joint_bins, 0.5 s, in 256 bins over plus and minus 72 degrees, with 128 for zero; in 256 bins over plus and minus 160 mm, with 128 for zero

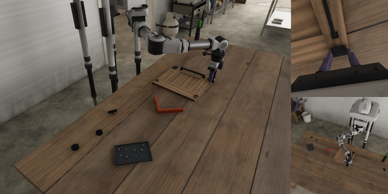R joints 44 88 -92 93 -92 88 -127, 788 21 33, 0 0 -100, 8 100 0, 46. Torso joints 558. Base. Camera 1027 -1084 672, -44 66 -60, 83 56 0

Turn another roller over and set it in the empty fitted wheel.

128 126 128 128 126 129 128 93 128 128 128 128
